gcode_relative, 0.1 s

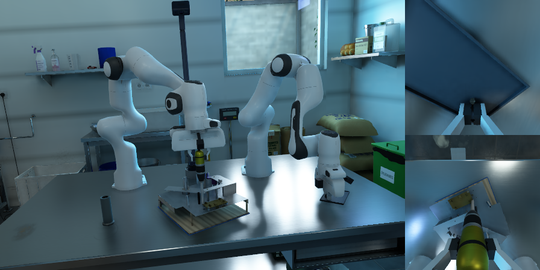R 548 -3 265, 5 1 -100, 0 -100 -1, 35. L 468 552 16, 0 0 -100, 100 -4 0, 3. Camera 1630 -83 572, -98 9 -20, 10 99 -6

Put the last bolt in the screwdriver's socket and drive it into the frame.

T1 G91 G1 X0.0 Y0.0 Z0.0 A0.0 B0.0 C0.0 S24.5
T2 G91 G1 X0.0 Y0.0 Z0.0 A0.0 B0.0 C0.0 S5.4
